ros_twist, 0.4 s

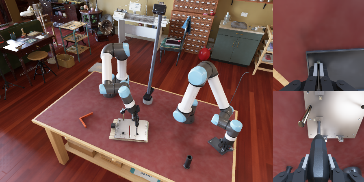R 462 86 216, -11 33 -94, -94 -34 0, 32. L 294 764 28, 0 0 -100, -61 -79 0, 2. Camera 1371 488 1252, -72 -33 -61, -42 91 2

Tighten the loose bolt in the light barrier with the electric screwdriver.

right_twist: {linear: {x: -0.016, y: 0.010, z: 0.043}, angular: {x: 0.00, y: 0.00, z: 0.00}}
right_gripper: {position: 0.022}
left_twist: {linear: {x: 0.000, y: 0.000, z: 0.000}, angular: {x: 0.00, y: 0.00, z: 0.00}}
left_gripper: {position: 0.000}
